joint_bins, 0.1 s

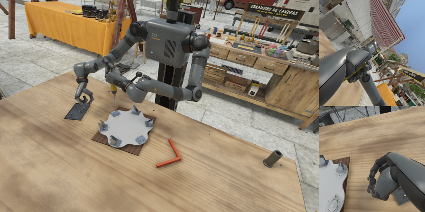R joints 4 39 -8 108 58 -62 48, 559 -236 75, -6 71 -70, 94 -19 -28, 0, tips 18 40 107, 24 53 108, 6 44 69, -13 41 61. L joints 29 17 -25 100 119 -57 22, 464 -126 320, -70 -70 15, -71 69 -14, 0, tips 69 -94 79, 24 -43 76, 6 -41 73, -13 -38 70. Torso joints 638. Camera 1036 405 690, -72 -30 -63, -46 88 11

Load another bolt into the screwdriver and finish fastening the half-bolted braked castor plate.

125 122 132 128 147 127 125 0 128 128 128 128 128 128 128 128 128 128 128 128 127 132 129 138 127 131 136 0 128 128 128 128 128 128 128 128 128 128 128 128 128
